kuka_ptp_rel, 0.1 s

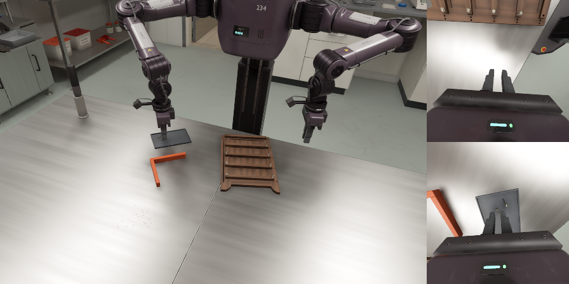R joints 84 47 -107 97 -69 -6 16, 460 -227 791, -2 1 -100, -84 -55 1, 12. L joints 94 73 -107 123 -78 -7 -116, 366 299 861, 0 0 -100, -97 -26 0, 16. Torso joints 706. Base. Camera 1314 248 1490, -76 -24 -60, -33 94 4

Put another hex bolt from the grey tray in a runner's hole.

R: PTP_REL {A1 0.45, A2 0.17, A3 -0.16, A4 0.01, A5 -0.19, A6 1.00, A7 -3.88}
R: GRIP(16.9)
